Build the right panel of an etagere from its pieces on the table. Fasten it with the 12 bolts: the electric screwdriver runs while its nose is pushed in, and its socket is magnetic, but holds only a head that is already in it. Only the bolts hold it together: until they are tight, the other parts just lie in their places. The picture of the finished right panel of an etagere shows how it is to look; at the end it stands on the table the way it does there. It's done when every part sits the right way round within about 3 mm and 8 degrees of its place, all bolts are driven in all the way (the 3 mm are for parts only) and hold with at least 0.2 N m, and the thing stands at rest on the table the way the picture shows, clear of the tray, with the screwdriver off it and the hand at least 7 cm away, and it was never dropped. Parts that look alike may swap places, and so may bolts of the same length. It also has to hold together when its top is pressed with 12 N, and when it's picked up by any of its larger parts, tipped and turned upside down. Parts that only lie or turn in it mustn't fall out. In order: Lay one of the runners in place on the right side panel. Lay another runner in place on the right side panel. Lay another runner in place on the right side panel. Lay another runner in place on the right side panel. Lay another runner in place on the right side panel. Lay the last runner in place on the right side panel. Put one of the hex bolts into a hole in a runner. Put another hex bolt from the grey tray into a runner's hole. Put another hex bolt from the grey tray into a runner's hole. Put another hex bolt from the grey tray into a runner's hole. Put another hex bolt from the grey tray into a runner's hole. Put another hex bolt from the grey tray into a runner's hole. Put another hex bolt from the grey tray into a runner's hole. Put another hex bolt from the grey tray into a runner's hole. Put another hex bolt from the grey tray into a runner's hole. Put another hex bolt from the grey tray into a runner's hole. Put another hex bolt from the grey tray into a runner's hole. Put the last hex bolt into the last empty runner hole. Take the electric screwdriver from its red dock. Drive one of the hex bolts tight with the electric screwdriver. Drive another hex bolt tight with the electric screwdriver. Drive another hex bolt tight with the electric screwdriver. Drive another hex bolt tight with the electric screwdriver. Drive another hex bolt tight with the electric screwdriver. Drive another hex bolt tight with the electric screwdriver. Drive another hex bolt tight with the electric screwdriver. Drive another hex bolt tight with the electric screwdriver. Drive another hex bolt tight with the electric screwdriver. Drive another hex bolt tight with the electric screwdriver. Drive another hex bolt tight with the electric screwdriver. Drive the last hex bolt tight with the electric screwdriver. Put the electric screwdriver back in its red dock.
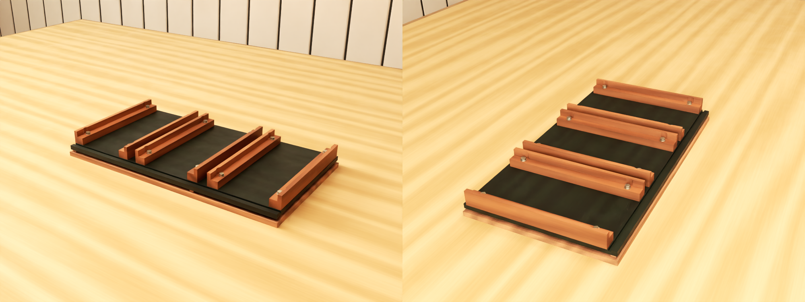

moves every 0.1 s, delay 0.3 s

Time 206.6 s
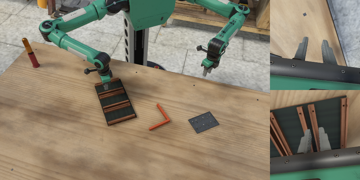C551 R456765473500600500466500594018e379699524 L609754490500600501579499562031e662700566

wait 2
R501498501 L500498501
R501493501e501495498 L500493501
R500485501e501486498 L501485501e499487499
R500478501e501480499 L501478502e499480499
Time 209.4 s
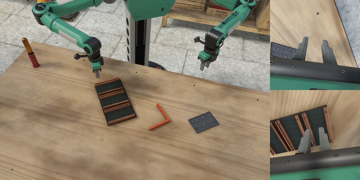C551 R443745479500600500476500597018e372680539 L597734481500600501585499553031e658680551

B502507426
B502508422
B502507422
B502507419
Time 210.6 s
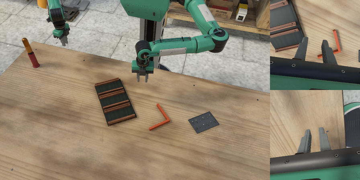C551 R384745552500600500541500591018e365680643 L506734458501600500599499489031e597680476

B501505449
B501504457
B501503464
B500502473
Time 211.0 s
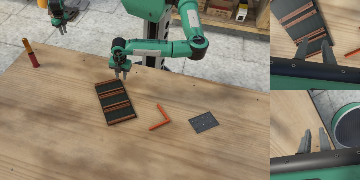C551 R377745580500600500558500581018e376680673 L478734464501600500595499470031e571680463

B500502482
B500501491
hold
hold
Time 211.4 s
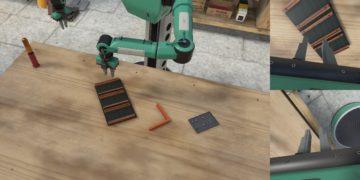C551 R376745596500600500567500574018e385680688 L463734469501600500591499459031e555680458

hold
hold
hold
hold
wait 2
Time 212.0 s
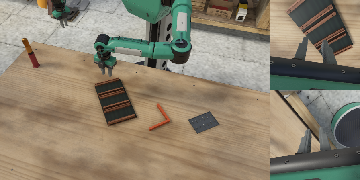C551 R376745598500600500568500573018e386680690 L461734470501600500591499458031e553680457

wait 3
L502499500500500500503
L508500498501499500500
L515501496502498501493
L527503493503496502500
L538504490505494502500
L545504488506493502500
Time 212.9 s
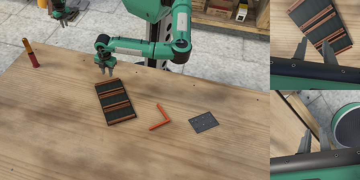C551 R376745598500600500568500573018e386680690 L462734470501600500591499459034e554680457

L548504487506493502495
L547505488506493501500e548500506
L547506489507492501500
L548507488507492501500
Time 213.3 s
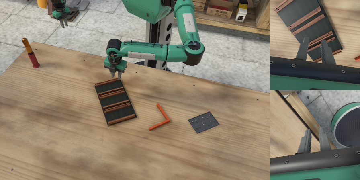C551 R376745598500600500568500573018e386680690 L474736466498600506594504465027e571682457

L549509488507493501500
L548508487507493501500
L547508488506493500503
L546509488506493500500
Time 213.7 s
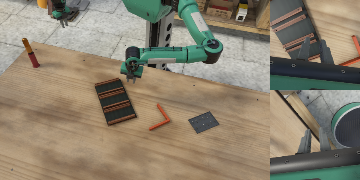C551 R376745598500600500568500573018e386679690 L497739460495599516597509478022e593682460

L545510488507493500495
L546510487507493500500
L546510487507493500500
L546511486507493500500
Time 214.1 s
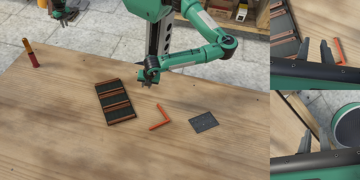C551 R376745598500600500568500573018e386679690 L517743454491596525599512489025e611682467

L545511485507493500500
L546510485506493499500
L547510486506494499500
L547511488507494499500
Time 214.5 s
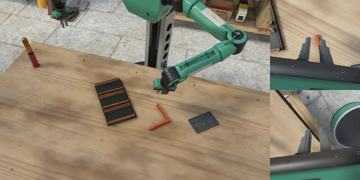C551 R376745598500600500568500573018e386679690 L537748448488593534599513501020e623679475

L546512489507494499500
L546513489507494499500
L545514488507494499500
L547515488507494498500
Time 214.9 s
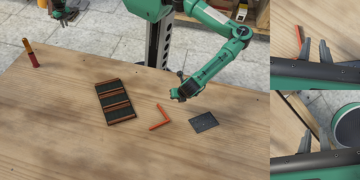C551 R376745598500600500568500573018e386679690 L554752442485590541599511511020e630677480

L547516488507494498500
L546516488507494498500
L544516488506494498500
L540517490506495498500
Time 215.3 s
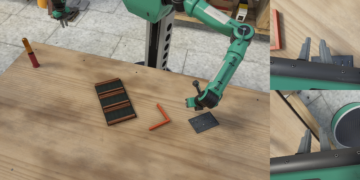C551 R376745598500600500568500573018e386679690 L577759436482584550597508523020e633678482

L534518492505496498500e486511490
L522516495503498498500
L512512497501499499500
L505507501
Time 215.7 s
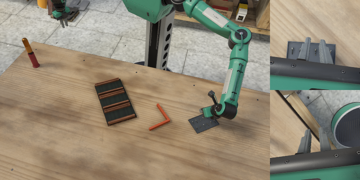C551 R376745598500600500568500573018e386679690 L596767431479579557595503532020e630682480

hold
L500499501
hold
hold
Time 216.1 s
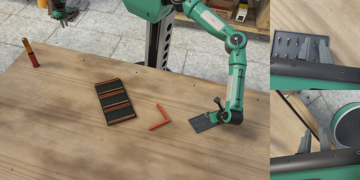C551 R376745598500600500568500573018e386679690 L603772429478578559594500534020e626685477

hold
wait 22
L500501501500500500496
L500505502
L501510502
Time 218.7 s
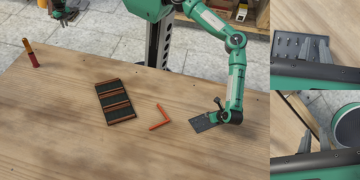C551 R376745598500600500568500573018e386679690 L603773429478578559594500534020e626685477

L501513502
L501513503
L501509502
L500505501500501500503
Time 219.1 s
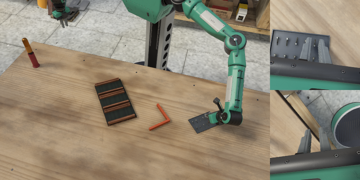C551 R376745598500600500568500573018e386679690 L603775429478578559594500534016e625686477

hold
L500501501500500500496
L501501502500500500496
hold
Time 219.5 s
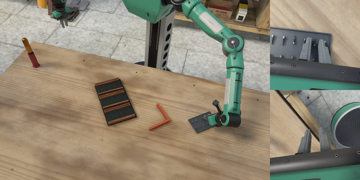C551 R376745598500600500568500573018e386679690 L603779429479577560594500534018e623689476

hold
hold
L500501501500500500496
hold
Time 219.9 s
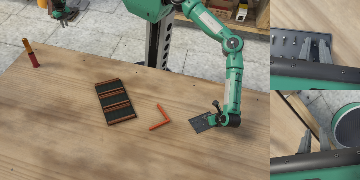C551 R376745598500600500568500573018e386679690 L603779429479577560594500533017e623689476

L500501501500500500497
hold
L500501502500500500497
hold
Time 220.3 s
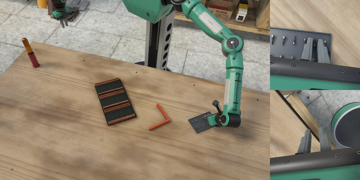C551 R376745598500600500568500573018e386679690 L603779429479577560594500533008e623689476

hold
hold
hold
hold
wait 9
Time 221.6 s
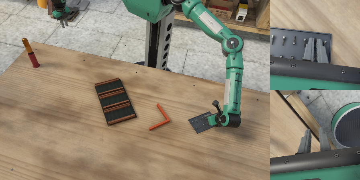C551 R376745598500600500568500573018e386679690 L603779430479577560594500534006e623689476

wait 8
L500500501
L500497501
L499492501499500500500
L493484502496500500500
L484479502493500499500
L471479501489501499500
L459482501484502499500
L453485501482503499500
